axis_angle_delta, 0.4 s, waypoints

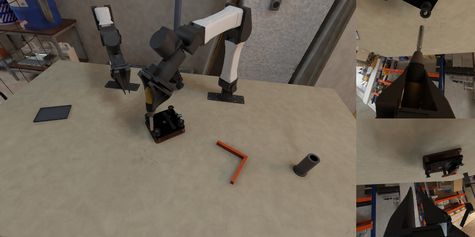R 264 -166 133, 64 45 -63, -59 81 -2, 16. L 410 -2 210, 58 -50 -64, 65 76 0, 34. Camera 841 160 618, -68 -11 -73, -17 99 1

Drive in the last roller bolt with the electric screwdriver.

right position: 0.0 0.0 0.0
left position: 0.3 -0.2 1.0; rotation: -0.69 -0.73 0.02 1.4; gripper: 2.4
